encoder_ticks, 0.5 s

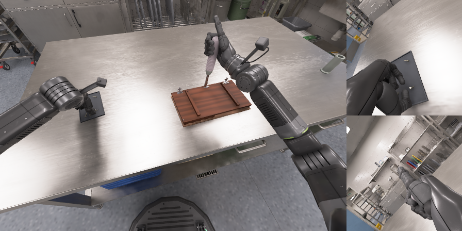R joints 50 38 -33 98 53 -14 87, 651 -126 241, 34 94 7, 93 -34 13, 0, tips 66 95 80, 22 36 70, 5 31 63, -11 29 60, -27 38 71. L joints 62 55 -56 111 35 -89 78, 540 303 16, 1 -3 -100, -86 -51 0, 3, tips 18 -34 107, 18 -61 108, 6 -43 74, -10 -40 66, -22 -39 59. Torso joints 178. Base. Camera 158 -5 489, 58 -5 -82, -6 -100 1
2618,2482,1674,3168,2646,1887,3041,0,66,95,80,22,36,70,5,31,63,-11,29,60,-27,38,71,2755,2672,1408,3310,2452,1039,2930,3,18,-34,107,18,-61,108,6,-43,74,-10,-40,66,-22,-39,59,178,0,0,2048

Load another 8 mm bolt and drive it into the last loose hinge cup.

2616,2476,1666,3158,2644,1894,3034,0,64,96,80,22,37,64,5,35,56,-12,32,55,-27,39,68,2756,2670,1407,3307,2452,1039,2929,3,18,-35,106,18,-60,108,6,-43,74,-10,-40,66,-21,-39,59,178,0,0,2048
